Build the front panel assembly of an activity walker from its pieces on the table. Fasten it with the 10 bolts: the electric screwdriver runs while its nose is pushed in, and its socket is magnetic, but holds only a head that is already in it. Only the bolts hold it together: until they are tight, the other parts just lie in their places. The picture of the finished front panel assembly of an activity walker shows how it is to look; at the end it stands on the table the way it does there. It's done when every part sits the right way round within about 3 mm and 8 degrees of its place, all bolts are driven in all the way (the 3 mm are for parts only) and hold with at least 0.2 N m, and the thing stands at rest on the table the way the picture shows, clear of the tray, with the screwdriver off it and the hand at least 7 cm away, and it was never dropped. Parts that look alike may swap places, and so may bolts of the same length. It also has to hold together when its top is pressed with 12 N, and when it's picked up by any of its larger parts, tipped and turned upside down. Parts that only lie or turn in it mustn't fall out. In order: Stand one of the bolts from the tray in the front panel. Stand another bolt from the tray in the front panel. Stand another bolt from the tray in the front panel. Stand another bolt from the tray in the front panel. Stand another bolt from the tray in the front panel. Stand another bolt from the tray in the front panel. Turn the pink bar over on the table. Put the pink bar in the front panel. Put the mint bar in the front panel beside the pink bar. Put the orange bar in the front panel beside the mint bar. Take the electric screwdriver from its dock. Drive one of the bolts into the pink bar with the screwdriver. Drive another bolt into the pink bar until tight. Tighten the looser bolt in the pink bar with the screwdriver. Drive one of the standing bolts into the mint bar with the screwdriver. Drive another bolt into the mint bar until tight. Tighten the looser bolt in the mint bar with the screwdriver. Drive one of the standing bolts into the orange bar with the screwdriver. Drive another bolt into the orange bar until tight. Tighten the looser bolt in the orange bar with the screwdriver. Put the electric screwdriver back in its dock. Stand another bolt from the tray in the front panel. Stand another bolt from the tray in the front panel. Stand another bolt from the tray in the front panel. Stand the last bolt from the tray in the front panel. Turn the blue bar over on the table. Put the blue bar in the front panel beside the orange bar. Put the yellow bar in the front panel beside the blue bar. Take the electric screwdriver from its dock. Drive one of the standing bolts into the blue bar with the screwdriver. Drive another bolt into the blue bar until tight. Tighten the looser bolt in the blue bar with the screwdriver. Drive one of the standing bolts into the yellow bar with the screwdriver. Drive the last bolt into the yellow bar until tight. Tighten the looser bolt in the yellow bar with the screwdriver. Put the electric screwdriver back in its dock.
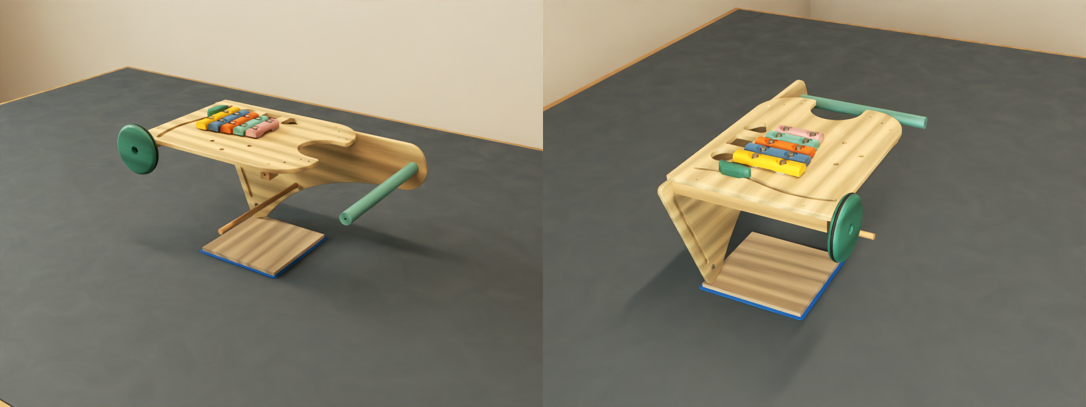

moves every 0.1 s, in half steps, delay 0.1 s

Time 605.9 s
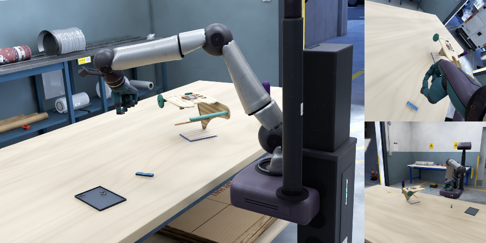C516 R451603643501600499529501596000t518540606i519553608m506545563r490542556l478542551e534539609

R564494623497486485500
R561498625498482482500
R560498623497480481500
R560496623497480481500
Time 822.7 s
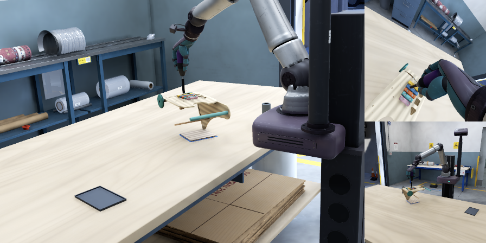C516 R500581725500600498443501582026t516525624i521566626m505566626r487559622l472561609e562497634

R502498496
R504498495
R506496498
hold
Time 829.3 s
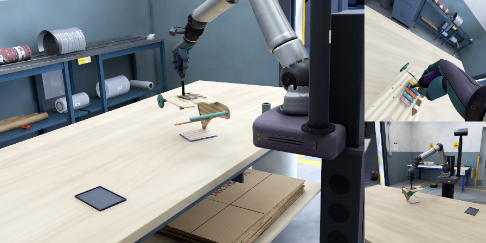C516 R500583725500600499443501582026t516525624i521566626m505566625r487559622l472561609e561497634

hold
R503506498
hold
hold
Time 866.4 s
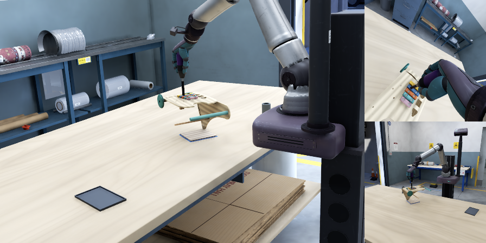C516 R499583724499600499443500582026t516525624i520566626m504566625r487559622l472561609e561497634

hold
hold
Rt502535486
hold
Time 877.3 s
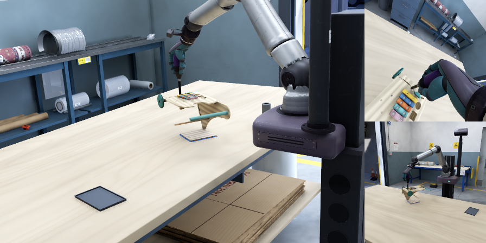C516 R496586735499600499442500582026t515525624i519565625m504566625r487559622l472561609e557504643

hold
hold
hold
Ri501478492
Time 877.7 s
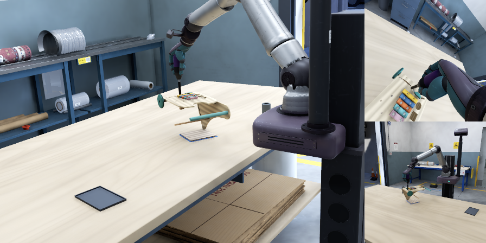C516 R496586735499600499442500582026t514525624i519565625m504566625r487559622l472561609e557504643

hold
hold
R502500499
R503496498
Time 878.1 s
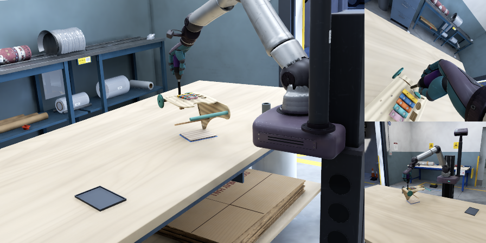C516 R496586735499600499442500582026t513525624i523565625m505566625r487559622l472561609e557504643

R503496498t506536487
R503496498
Rt507536486
hold
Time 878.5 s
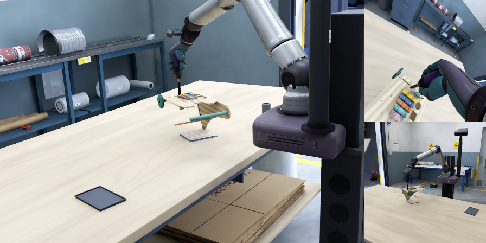C516 R496586735499600499442500582026t514525624i523565625m505566625r487559622l472561609e557504643

hold
hold
hold
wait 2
R502492499
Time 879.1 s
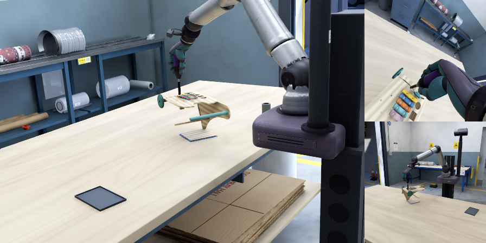C516 R496586735499600499442500582026t515525624i523565625m505566625r487559622l472561609e557504643

R502476499
R504460495t506536486
R508448483
R513454472
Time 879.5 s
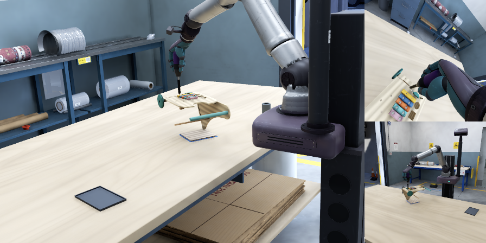C516 R496582735499600499442500582026t516525624i523565625m505566625r487559622l472561609e558503642

R514470467i497478491
R512484471498500501500
R510492479
R506494487i499478492
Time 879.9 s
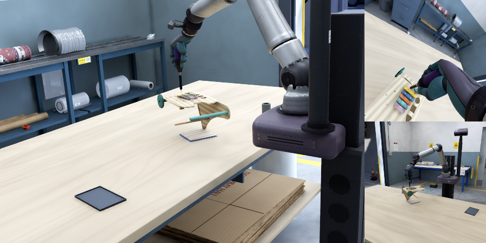C516 R498577729498600498442500582026t517524625i520565625m504565625r487559622l472561609e561499637

Rt503536486
hold
hold
Rt502536486
hold
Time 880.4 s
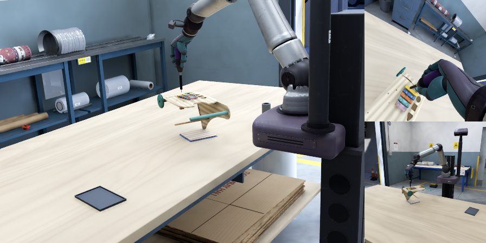C516 R498577729498600498442501582026t517525625i521566626m504565625r487559622l472561609e561498636

hold
hold
hold
Rt502536486
hold
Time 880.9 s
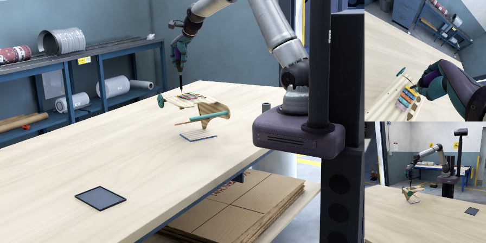C516 R498577729498600498442501582026t517525625i521565626m504565625r487559622l472561609e561498636

hold
hold
hold
R502500499
R503506501
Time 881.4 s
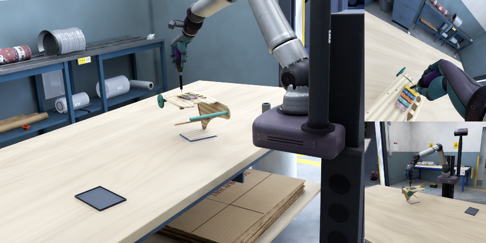C516 R498577729498600498442501582026t516525624i521565625m504565625r487559622l472561609e561498636

R503510501t502536486
R503512501
R502508499
R502504499
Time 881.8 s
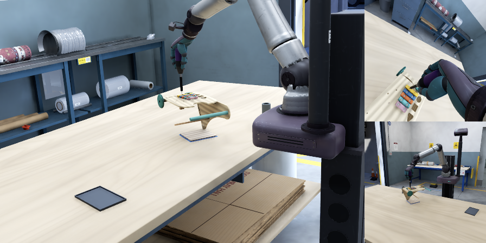C516 R498579729498600498442501582026t516525624i521565625m504566625r487559622l472561609e561499637

R502500499
R502500499
R502500499
hold
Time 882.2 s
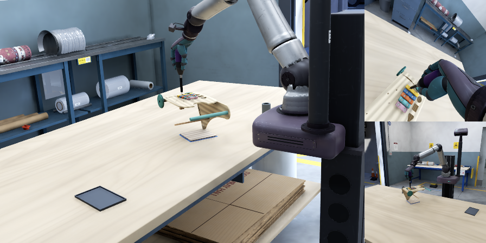C516 R498580729498600498442501582026t515525624i521565625m504566625r487559622l472561609e561499637

R502500496
R503500498
R504500499
hold
R501500502
R499500498
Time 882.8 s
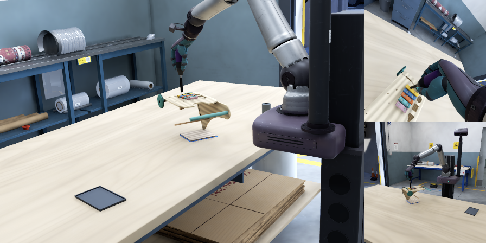C516 R498580729498600498442500582026t515525624i521565625m504566625r487559622l472561609e561499637

hold
hold
R503502498
R504502499
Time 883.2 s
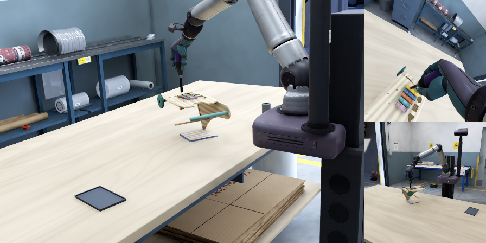C516 R498580729498600498442501582026t515525624i521565625m504566625r487559622l472561609e560499637

hold
hold
R502502499
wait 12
R502500499
hold
R503498498t502536486
R505500497
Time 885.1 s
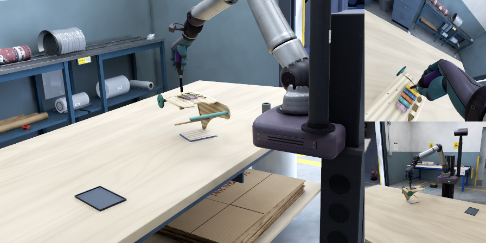C516 R498580729498600498442501582026t515525624i521565625m504566625r487559622l472561609e560499637

hold
hold
hold
R502498499t504535486
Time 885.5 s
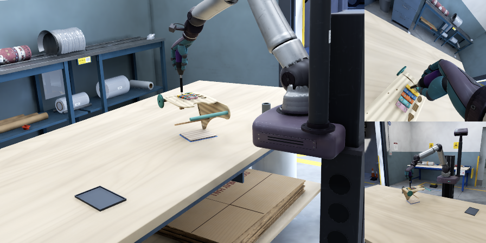C516 R498580729498600498442500582026t514525624i521565625m504566625r487559622l472561609e561499637

hold
R502500499
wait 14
R503498498
Rt505536486
hold
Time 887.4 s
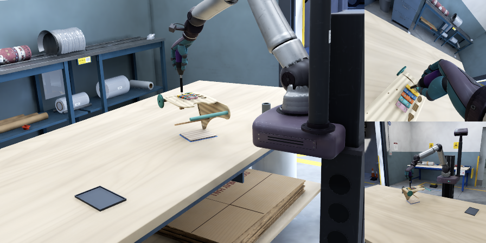C516 R498580729498600498442500582026t514525624i521565625m504566625r487559622l472561609e561499637

R503498498
hold
hold
hold
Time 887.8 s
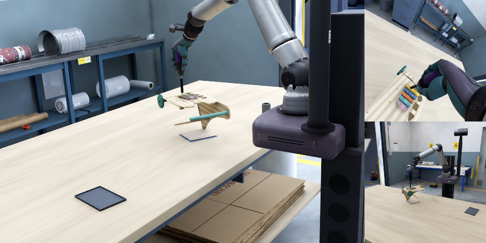C516 R499581729498600498442501582026t515525624i521565626m504566625r487559622l472561609e561499637

R501496502
hold
hold
hold
Rt503536486
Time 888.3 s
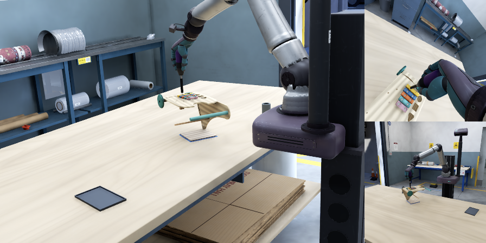C516 R498581729498600498442501582026t515525624i521565626m504566625r487559622l472561609e561499637

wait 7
Rt504536486
hold
R502500496
R501504494
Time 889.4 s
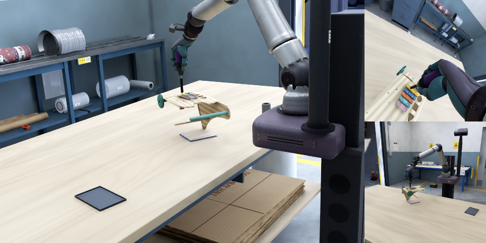C516 R498581729498600498442501582026t515525624i521565626m504566625r487559622l472561609e561499637

R501504494
R501502497
R501502497
hold
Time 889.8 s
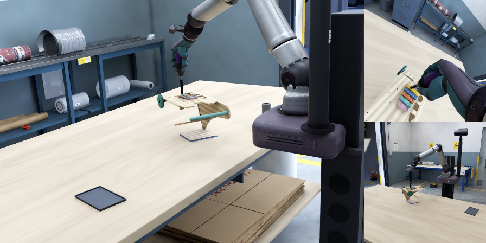C516 R498582728498600498442501582026t515525624i521565626m504566625r487559622l472561609e561499637

R501500497
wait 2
R504498499
hold
R503498501
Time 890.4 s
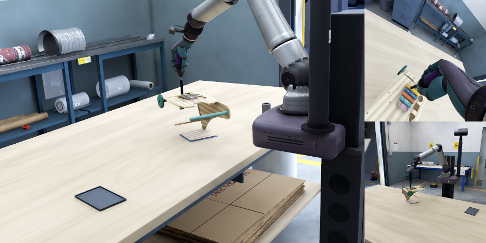C516 R498582728498600498442501582026t515525624i521565626m504566625r487559622l472561609e560499637

R500498500
R499500498
hold
hold
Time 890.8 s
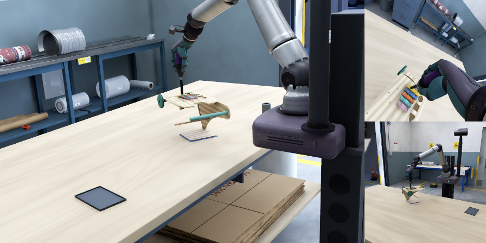C516 R498582728498600498442501582026t515525624i521565625m504566625r487559622l472561609e560499637

R503500498
hold
hold
R502500499
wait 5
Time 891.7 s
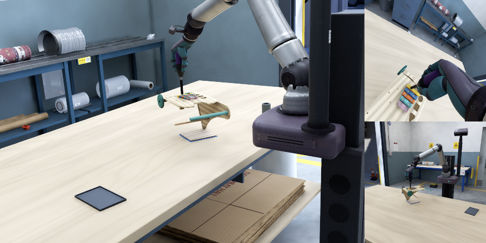C516 R498582728498600498442501582026t515525624i521565625m504566625r487559622l472561609e560499637

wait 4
R503498501
hold
R506498501
hold
hold
hold
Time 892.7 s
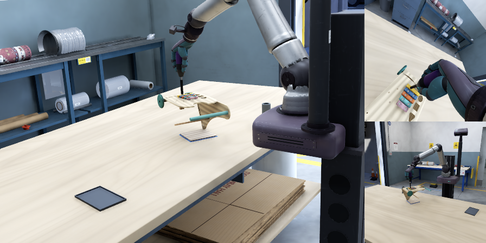C516 R499582729498600498442501582026t515525624i521565626m504566625r487559622l472561609e561499637

hold
R502498499
R501498497
hold
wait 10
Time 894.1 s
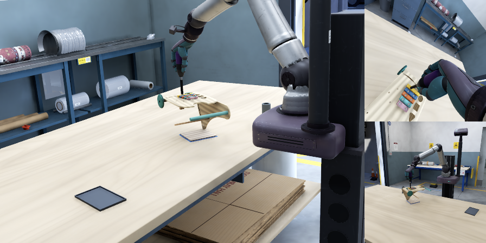C516 R498582728498600498442501582026t515525624i521565626m504566625r487559622l472561609e561499637

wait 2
R502500499
R502502499
R502504499
R502506499
R502508499
R502510499
hold
R502510499
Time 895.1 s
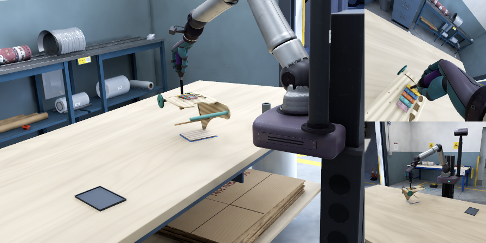C516 R498583728498600498442500582026t515525624i521565625m504566625r487559622l472561609e560499638

hold
hold
hold
hold
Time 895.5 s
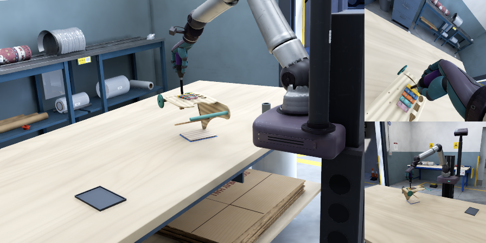C516 R498583729498600498442500582026t515525624i521565625m504566625r487559622l472561609e560499638

hold
hold
hold
hold
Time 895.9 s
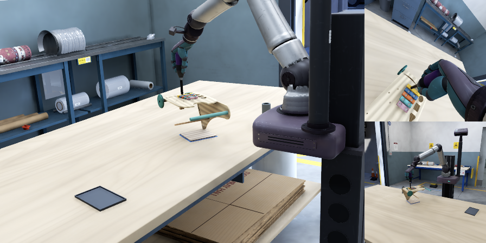C516 R498583729498600498442501582026t515525624i521565625m504566625r487559622l472561609e560499638

hold
R503508498
hold
hold
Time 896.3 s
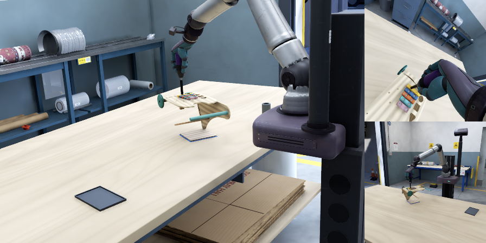C516 R498583729498600498442501582026t515525624i521565625m504566625r487559622l472561609e560499638

R503508498
hold
hold
hold
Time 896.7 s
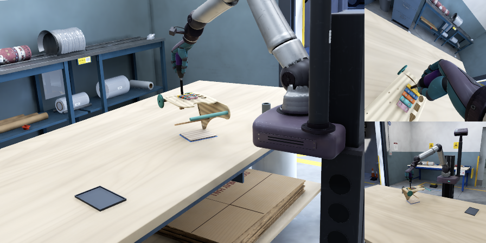C516 R498583728498600498442500582026t515525624i521565625m504566625r487559622l472561609e560499638

hold
hold
hold
hold
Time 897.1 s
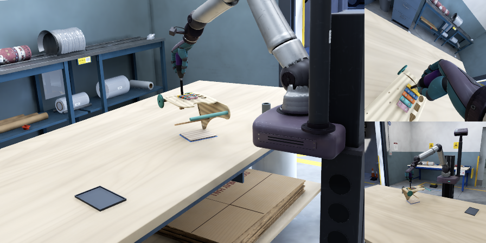C516 R498584728498600498442500582026t515525624i521565625m504566625r487559622l472561609e560499638

hold
hold
hold
hold
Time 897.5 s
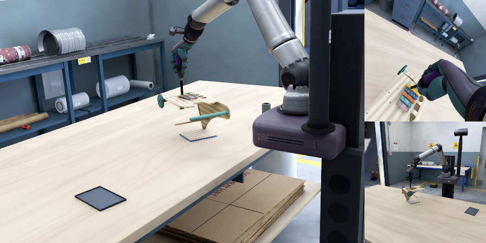C516 R498584728498600498442500582026t515525624i521565625m504566625r487559622l472561609e560499638

hold
hold
hold
hold
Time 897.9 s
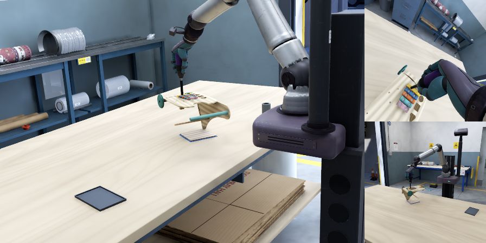C516 R498584728498600498442500582026t515525624i521565625m504566625r487559622l472561609e560499638

hold
hold
R502504499
R502498499
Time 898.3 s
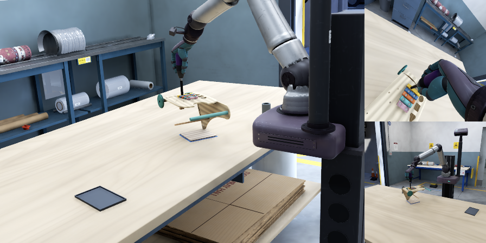C516 R498584728498600498442500582026t515525624i521565625m504566625r487559622l472561609e560499638

R502496499
R502494499
R503494498502498499500
R503492498502492499500
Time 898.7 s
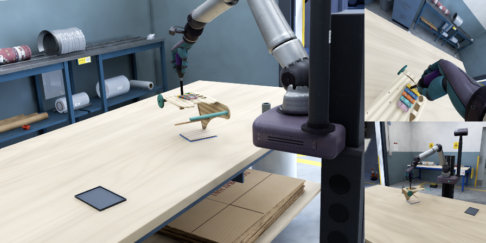C516 R498583728498600498442501582026t515525624i521565625m504566625r487559622l472561609e560499638

R503492498500488500500
R503490498500486500500
R502490499500496500500i499478492
R502492499500514500500
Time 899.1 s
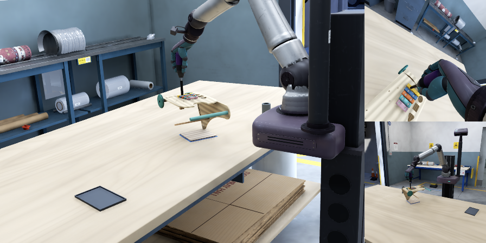C516 R498583728499600498437501578026t515525624i521566626m504566625r487559622l472561609e562499639

R502492499500520500500
R501496497500512500500
R502496499500502500500
hold
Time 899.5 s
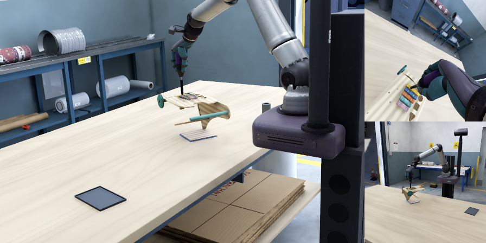C516 R498582728499600498443501582026t515525624i521565626m504566625r487559622l472561609e560499637

hold
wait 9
Rt503536486
hold
hold
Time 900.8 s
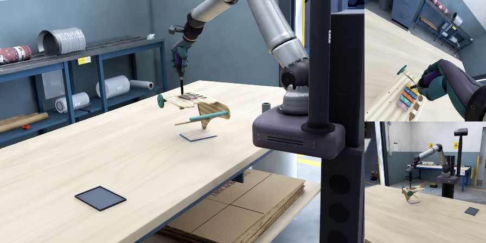C516 R498582728499600498443501582026t515525624i521565626m504566625r487559622l472561609e560499637

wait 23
R502492503
R503480515t504536486
R505474530502500499500
R508480541
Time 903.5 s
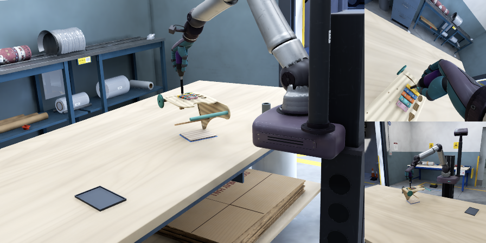C516 R498581730499600498443501582026t515525624i521565626m504566625r487559622l472561609e560499638

R509492539
R507498529
R505498516
hold
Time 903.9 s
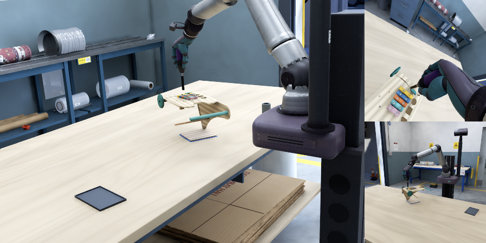C516 R499580736499600498443501582026t515525624i521565626m504566625r487559622l472561609e560502641

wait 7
R502496499
hold
hold
hold
R501498497
R499500496
